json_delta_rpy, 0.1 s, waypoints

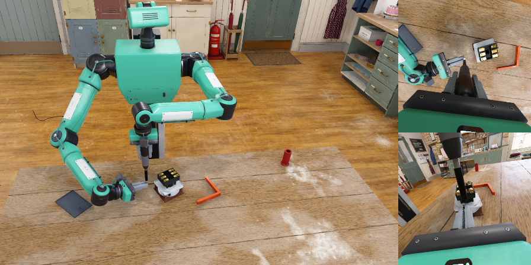R 571 -54 108, -43 87 -23, 90 44 -1, 3. L 572 -43 287, -1 0 -100, 0 100 0, 34. Base. Camera 1636 -33 1166, -80 16 -58, 16 99 5

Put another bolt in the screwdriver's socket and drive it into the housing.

{"right": {"position": {"x": -1.7, "y": 2.9, "z": 0.5}, "rotation": {"roll": -0.4, "pitch": 0.0, "yaw": -0.2}, "grip": 0.00}, "left": {"position": {"x": 0.3, "y": 0.1, "z": 0.7}, "rotation": {"roll": -0.4, "pitch": -0.1, "yaw": -0.2}, "grip": 0.23}, "base": {"forward": 0.1, "left": -0.1, "turn_left": 0.0}}
